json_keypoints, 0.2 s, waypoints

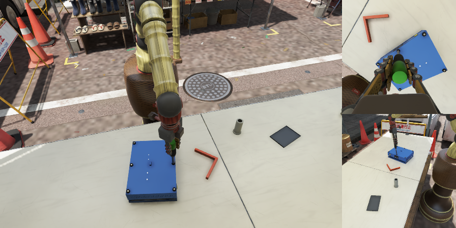R 703 -6 247, -13 3 -99, 72 -69 -11, 30. Base. Camera 1221 -98 961, -70 13 -70, 22 98 -4
{"arm": {"points": [718.9, -9.8, 366.1, 685.5, 10.8, 249.9, 721.3, -23.7, 244.3]}, "base": [0.0, 0.0, 0.000]}

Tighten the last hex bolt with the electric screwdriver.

{"arm": {"points": [696.9, -4.9, 361.8, 683.8, 3.6, 242.4, 698.2, -10.2, 241.5]}}
